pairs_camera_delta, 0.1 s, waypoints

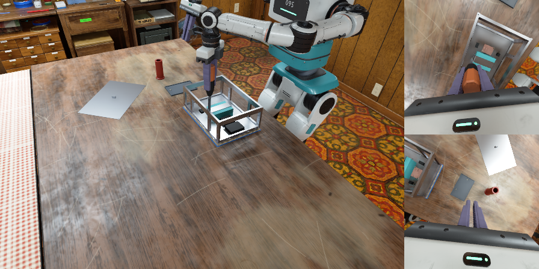R -80 -475 1366, -27 82 50, -72 -52 46, 10. L 31 -199 1110, 0 77 64, 51 -55 66, 34. Base. Camera 1522, 0 -76 -65

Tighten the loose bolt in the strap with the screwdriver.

R: position x=+0 y=+0 z=+0 grip=+1 | L: position x=+0 y=+9 z=+8 rotation rx=+0.2 ry=+0.0 rz=-0.1 grip=-10 | base forward=+0 left=+0 turn_left=+0.0
